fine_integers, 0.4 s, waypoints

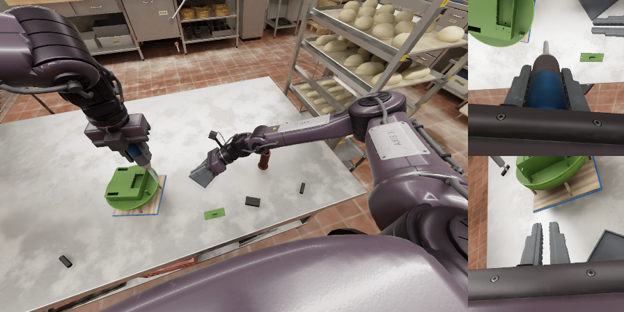R 487 11 124, 0 89 -45, 89 -21 -40, 8. L 468 129 306, 0 0 -100, -15 -99 0, 34. Base. Head -18 53. Camera 127 -25 677, 57 -19 -80, -31 -95 0
48728,1132,12369,-18005,-11041,-6785,766,46791,12871,30642,31300,-2408,11,3421,0,0,0,-3167,9242

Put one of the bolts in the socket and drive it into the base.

51284,-1099,9478,-23792,-5069,-1990,883,46703,22902,29613,30916,5592,28,38,1,9,3,-3166,9242
